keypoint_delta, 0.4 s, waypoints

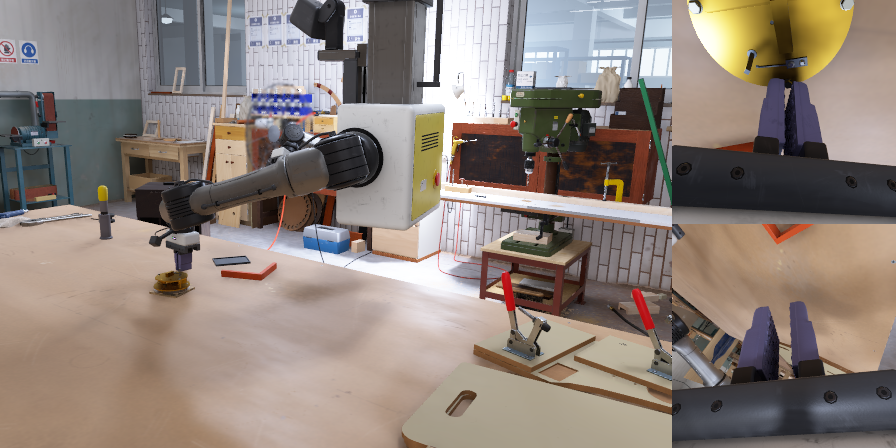R -178 292 1917, -17 80 -57, 62 54 57, 14. L -433 495 1625, 0 100 0, -75 0 67, 5. Base. Camera 557, 0 22 98, 100 -1 0

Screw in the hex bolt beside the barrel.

R501500500499500500499500500 L506500488519500513481500487 B500500500
